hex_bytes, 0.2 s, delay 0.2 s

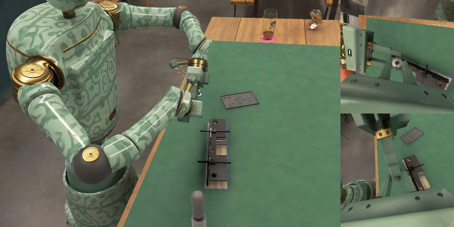R 12 681 864, 20 71 67, 96 0 -28, 31. L 20 668 886, -20 70 -69, 16 72 68, 27. Base. Camera 856, -5 62 78, 100 9 0

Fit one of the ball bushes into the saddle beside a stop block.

7DF7F16B2800800800B727EC8277F37C27F27BEFFF800800800
